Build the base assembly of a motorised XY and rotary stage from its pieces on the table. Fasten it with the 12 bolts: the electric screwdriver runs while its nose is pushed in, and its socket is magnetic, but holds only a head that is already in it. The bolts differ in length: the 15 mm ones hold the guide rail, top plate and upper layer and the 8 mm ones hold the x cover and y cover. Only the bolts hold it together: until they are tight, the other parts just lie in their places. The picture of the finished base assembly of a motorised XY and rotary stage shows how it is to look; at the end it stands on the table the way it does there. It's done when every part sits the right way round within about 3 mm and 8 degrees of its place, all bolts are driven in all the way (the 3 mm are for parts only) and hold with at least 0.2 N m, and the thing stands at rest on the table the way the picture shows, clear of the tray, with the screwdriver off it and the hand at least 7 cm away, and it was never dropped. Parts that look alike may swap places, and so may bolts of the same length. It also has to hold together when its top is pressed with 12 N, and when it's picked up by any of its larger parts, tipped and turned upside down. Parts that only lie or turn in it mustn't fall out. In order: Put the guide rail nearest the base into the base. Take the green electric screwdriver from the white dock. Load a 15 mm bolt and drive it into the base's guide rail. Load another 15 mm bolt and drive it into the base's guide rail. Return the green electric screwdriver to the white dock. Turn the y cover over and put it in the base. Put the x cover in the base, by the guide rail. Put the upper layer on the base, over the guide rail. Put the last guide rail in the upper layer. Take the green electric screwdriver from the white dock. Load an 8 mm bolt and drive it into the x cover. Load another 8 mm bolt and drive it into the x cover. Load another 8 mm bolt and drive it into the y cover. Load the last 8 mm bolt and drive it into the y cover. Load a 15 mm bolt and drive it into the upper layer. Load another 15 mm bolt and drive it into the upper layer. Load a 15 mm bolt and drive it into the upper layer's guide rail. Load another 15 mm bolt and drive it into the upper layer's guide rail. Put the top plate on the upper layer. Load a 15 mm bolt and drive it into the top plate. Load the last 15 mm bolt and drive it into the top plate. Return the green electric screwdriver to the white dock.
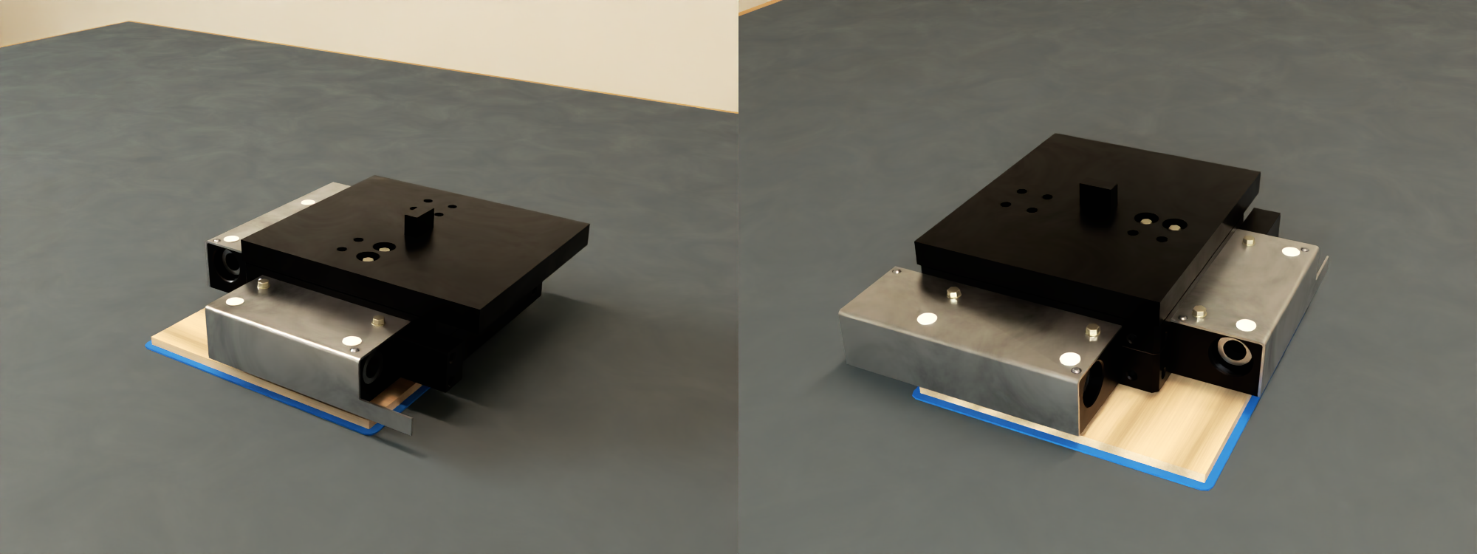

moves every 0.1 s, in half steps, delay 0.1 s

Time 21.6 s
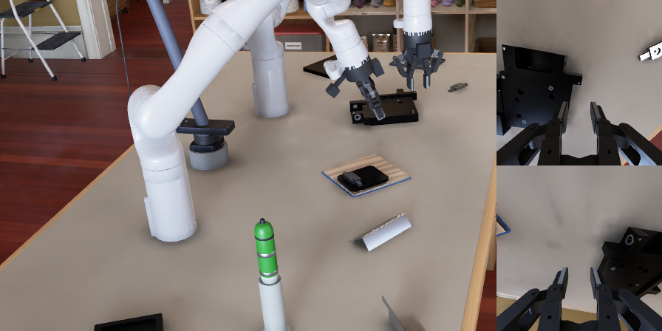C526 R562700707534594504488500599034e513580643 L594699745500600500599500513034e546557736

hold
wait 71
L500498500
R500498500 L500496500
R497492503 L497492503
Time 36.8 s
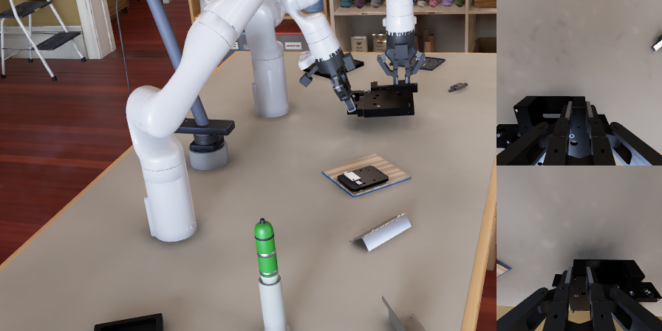C526 R545699719533594493519500598018e503579660 L584698745500600501599500483018e540553739

R480492454500520500500 L492498417498524501500
R480492452500520500500 L490496418498524501500
R482494451499520498500e493480481 L490494418498524501500
R482494453499520498500 L490494418498524501500
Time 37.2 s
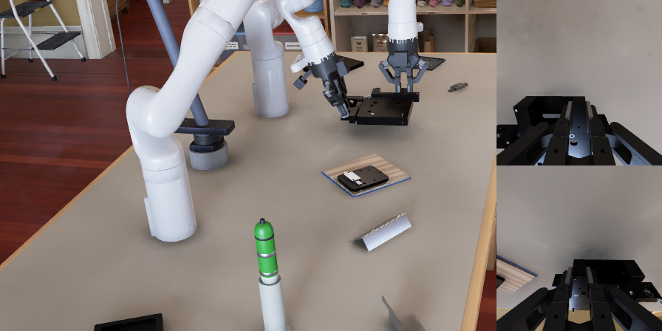C526 R540698710532594489532500595018e500576658 L583698731500600501595500469018e538554733

R482498453500520500500 L488498417498524501500
R482496453500522500500 L488498417498526501500
R483496455500520500500 L486498418498524501500
R485496454499520498500 L487496420498524501500
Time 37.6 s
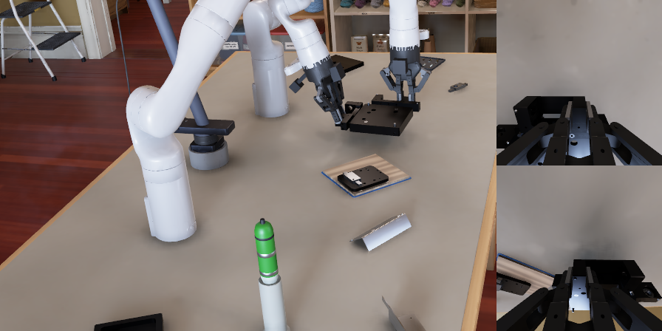C526 R536698701530594484547500588018e499572655 L581698714500600501589500454018e535555726

R484496453499520498500 L488496417498524501500
R486496452500522500500 L488496417498524501500
R486496452500522500500 L487498415498524501500
R488496451500520500500 L488496417498524501500
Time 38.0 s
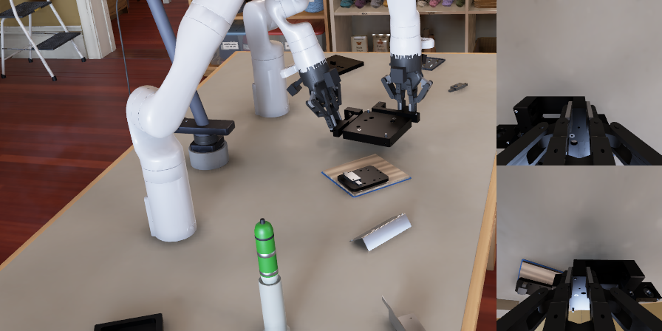C526 R532698692527594480561500580018e497569652 L579698698500600500580500441018e533557719

R487496449498520501500 L487496415500524500500
R487496449498520501500 L487498415500524500500
R488496451497520499500 L484496414498524501500
R487498454497520499500 L483498417498524501500
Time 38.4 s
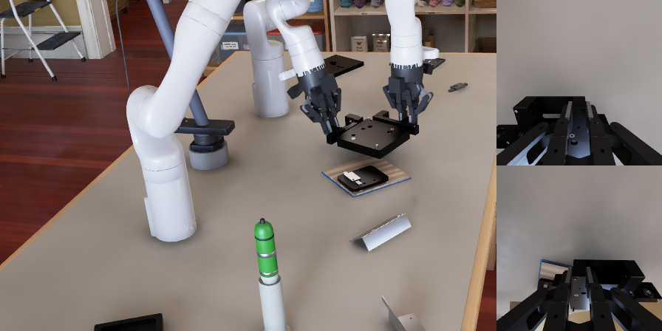C526 R529697681523594475574500567018e495565648 L576697678500600501568501427018e531562710

R489498453498520501500 L483496417497524499500
R490496450500520500500 L483496417500524500500
R492496450500520500500 L483496417498524501500
R492498452500520500500 L482498419497524499500
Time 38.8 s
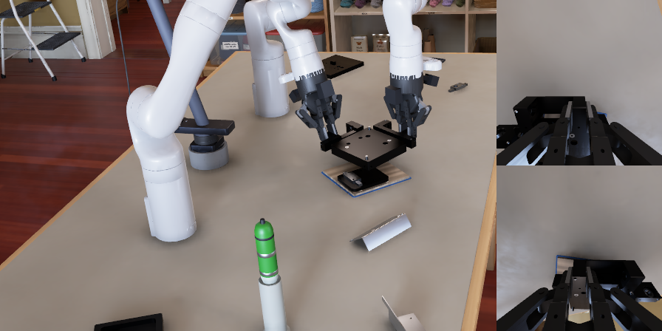C526 R527697672520594472583500556018e494563645 L573697663500600501557501418018e530566704

R494498455500518500500 L480498426497522499500
R496500461498516501500 L482500436498520501500
R498506471498510501500 L487506454498514501500
R499512481498506501500 L491512471498508501500
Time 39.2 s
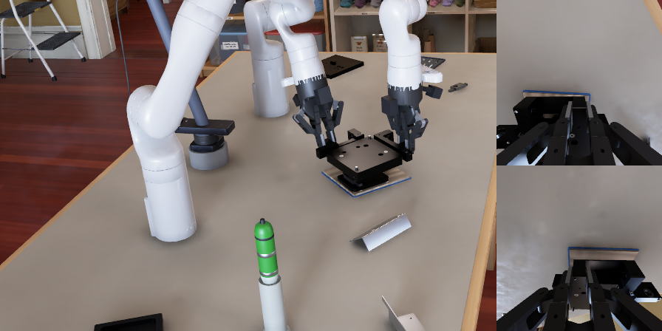C526 R525698663515594469591500542018e494561641 L569697646500600501544501410018e529573696

R500516489 L492516486
R503518497 L496518495
R503518501 L498520501500502500500
R503516501 L499518503
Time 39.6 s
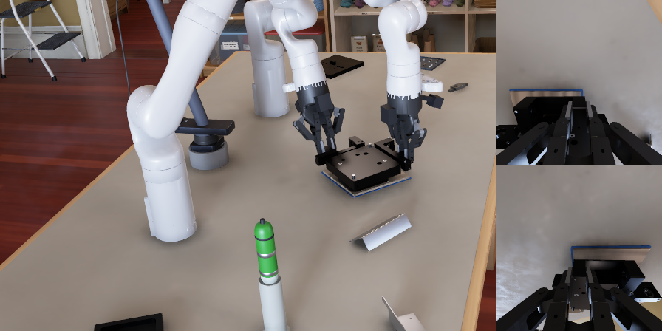C526 R525701661514594469592500540018e495563642 L568701643500600500542500409018e530575694

R503514501 L497514503
R503510501 L497508503
hold
L496500501
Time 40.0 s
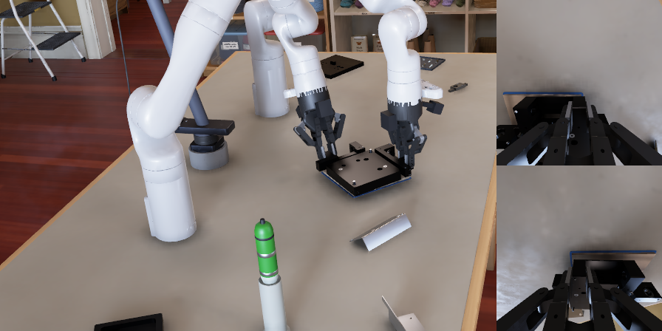C526 R525704661514594469592500540018e496564644 L568704644500600500541500409018e530576693

R502498499
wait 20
R501496502 L498496505
L497496508
hold
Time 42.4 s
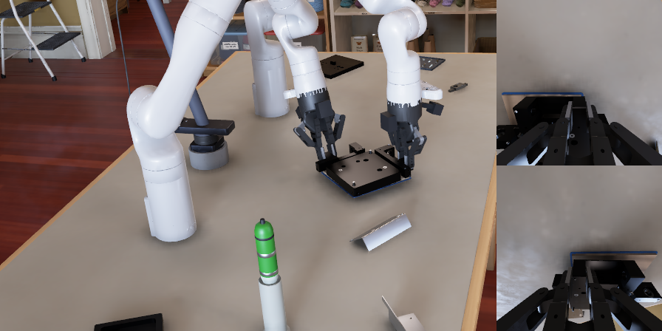C526 R524704661514594469592500540018e496564644 L568704644500600500541500409018e530576693

hold
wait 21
R502500499 L496500501
R502504499 L496504501
R502506499 L496506501
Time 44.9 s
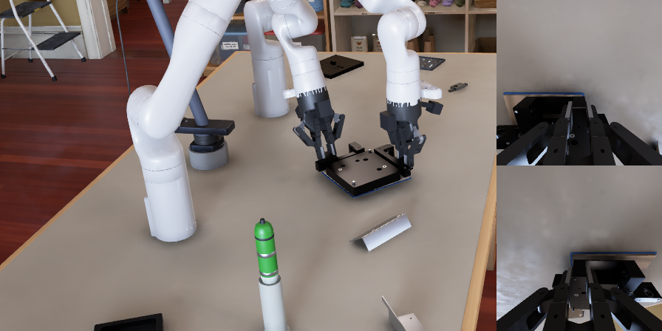C526 R524704661514594469591500540018e496564644 L568704644500600500541500409018e530576693

R502506499 L497504503
R504504499 L497502503
R504504499 L496504501
R504504499
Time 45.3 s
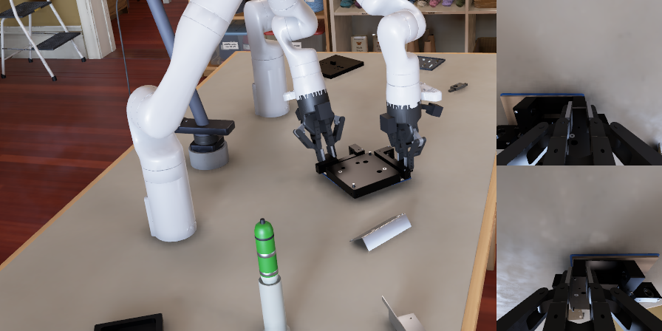C526 R524706661514594469592500540018e497565645 L568706644500600500541500409018e530577692

L497502503
L497502503
hold
hold
hold
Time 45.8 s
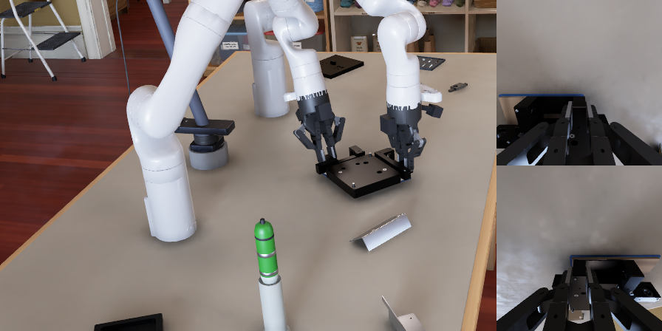C526 R524706661513594468591500540018e497566645 L568706644500600500541500409018e531577692

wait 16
R503504497499498498514 L497502503500500500515
L497502503500500500514
hold
hold
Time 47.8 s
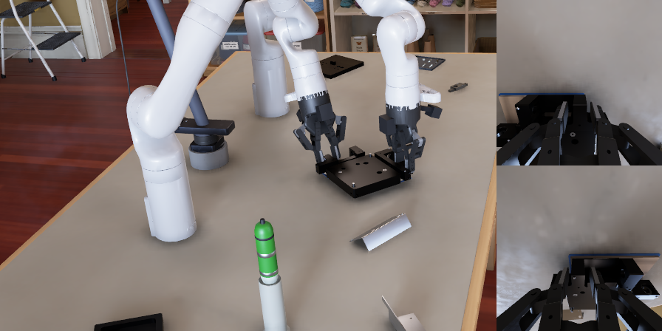C526 R525706661514594468591500541033e497566645 L567706644500600500541500409033e530577692

hold
hold
hold
hold
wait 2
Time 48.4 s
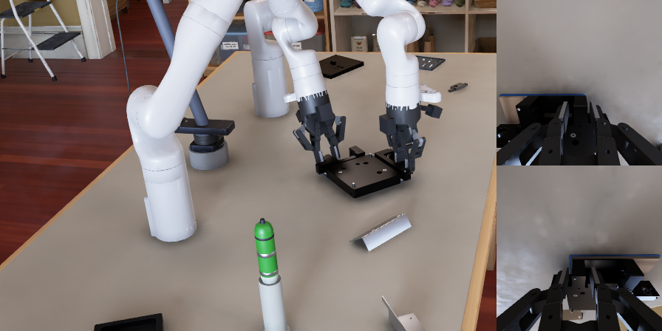C526 R525707661515594468591500541032e497566646 L568706644500600500541500409032e530577692

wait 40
R500500500
R498498501 L500498500
R499492503 L500494500
R501482502 L500482500
R501470502 L502470499
R499458498 L503456501
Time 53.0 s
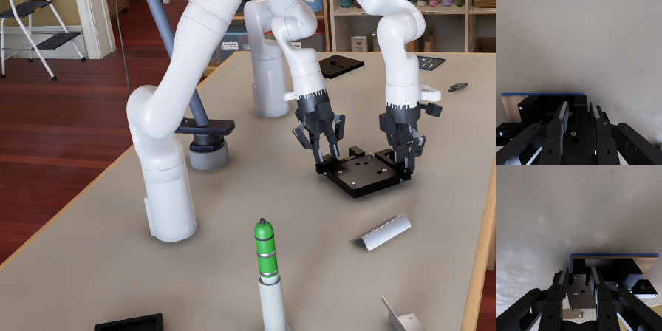C526 R525704661515594468591500541032e496564644 L568704644500600500541500409032e530575693

R498446494502502499500 L502448506
R497440482504506499500 L506442517500498500500
R495436465504512499518 L509446535501496502478
R492438445506520498500 L513456563501494502500
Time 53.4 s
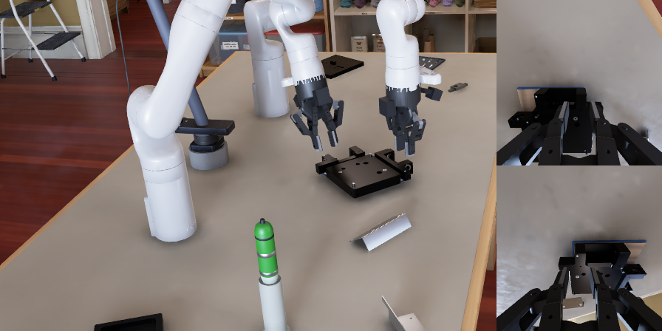C526 R524695659515594469592498540032e491559638 L568695645500600500541500409032e528571697

R489444427509526496500 L515470584500492500500
R491454409511530494500 L517486601500492500500
R492462400511530494500 L520496608500492500500
R492464396509530496500 L519502613500490500500
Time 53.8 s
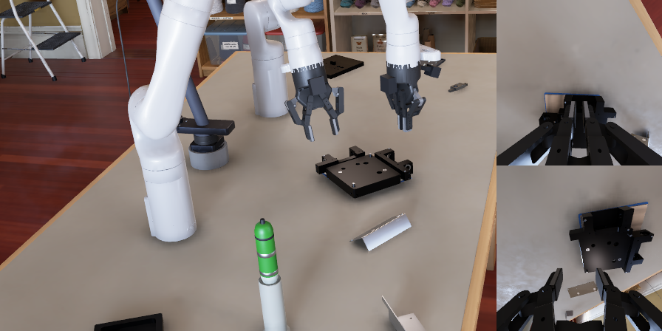C526 R522683645513595473597494523050e480549624 L571688661500600500546500411010e528562708

R492466396509530496500 L519504611500490500500
R494468395509532496500 L520502610500492500500
R496468394509532496500 L520502610500492500500
R496466394509532496500 L520500610500492500500
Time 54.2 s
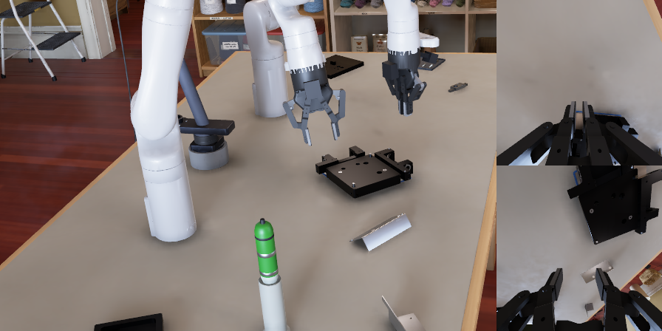C526 R521676624511597477599489501050e466543612 L576689685500600500552500414010e529555720

R494466393509532496500 L520502610503490501500
R493468391509532496500 L522500609502490499500
R492468394507530497500 L520502610500492500500
R491468398508530499500 L521504612500492500500
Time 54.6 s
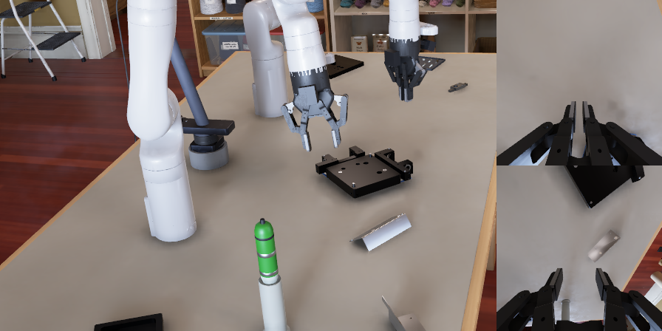C526 R519669602509598481597487478050e453540606 L580689707500600500557500418010e531552730

R485468399508532499500 L519508613500492500500
R479466399508532499500 L520508610500490500500
R469464401508532499500 L520508610500490500500
R463464403508532499500 L520510610502492499500
